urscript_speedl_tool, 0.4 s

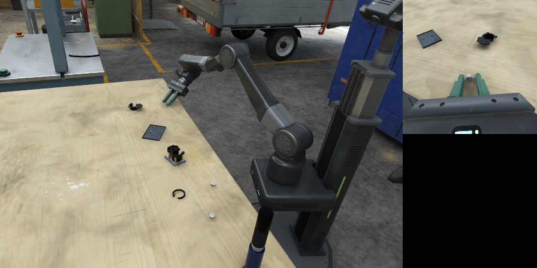R -136 710 1396, -56 58 -59, -72 1 69, 27. Base. Camera 1488, 3 54 84, 100 -6 0

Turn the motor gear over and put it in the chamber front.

speedl(in_tool([0.037, -0.002, -0.006, -0.01, -0.83, 0.00]), a=5)
rq_move(192)
set_base([0.000, 0.000, 0.000])
